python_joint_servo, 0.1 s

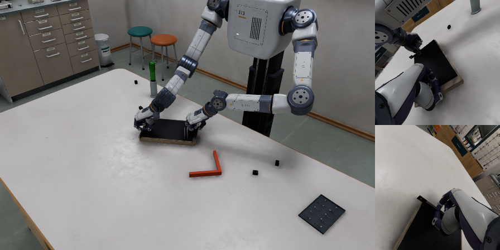R joints 35 6 -34 64 -16 -89 81, 636 -203 25, -2 -7 -100, 57 -82 5, 0, tips 18 39 106, 20 50 107, 7 45 63, -10 43 56, -22 42 51. L joints 45 28 -81 96 42 -43 17, 468 -28 26, -3 -7 -100, -57 82 -4, 0, tips 18 -40 106, 19 -51 107, 7 -45 63, -11 -43 55, -21 -42 51. Torso joints 749. Base. Camera 1295 695 856, -59 -55 -59, -68 73 0
right.servo_j([0.617, 0.112, -0.600, 1.124, -0.279, -1.558, 1.411])
right.gripper.move(0.000)
right.move_thumb(0.018, 0.039, 0.106)
right.move_index(0.020, 0.050, 0.107)
right.move_middle(0.007, 0.045, 0.063)
right.move_ring(-0.010, 0.043, 0.056)
right.move_little(-0.022, 0.042, 0.051)
left.servo_j([0.792, 0.482, -1.408, 1.670, 0.736, -0.748, 0.303])
left.gripper.move(0.000)
left.move_thumb(0.018, -0.040, 0.106)
left.move_index(0.019, -0.051, 0.107)
left.move_middle(0.007, -0.045, 0.063)
left.move_ring(-0.011, -0.043, 0.055)
left.move_little(-0.021, -0.042, 0.051)
torso.move(0.749)
base.move(0.000, 0.000, 0.000)

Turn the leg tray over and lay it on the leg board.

right.servo_j([0.616, 0.112, -0.600, 1.121, -0.278, -1.557, 1.411])
right.gripper.move(0.007)
right.move_thumb(0.018, 0.026, 0.108)
right.move_index(0.018, 0.064, 0.108)
right.move_middle(0.007, 0.044, 0.067)
right.move_ring(-0.010, 0.041, 0.059)
right.move_little(-0.022, 0.041, 0.054)
left.servo_j([0.791, 0.482, -1.407, 1.670, 0.734, -0.746, 0.303])
left.gripper.move(0.006)
left.move_thumb(0.018, -0.028, 0.107)
left.move_index(0.017, -0.066, 0.107)
left.move_middle(0.007, -0.044, 0.067)
left.move_ring(-0.011, -0.042, 0.057)
left.move_little(-0.021, -0.041, 0.051)
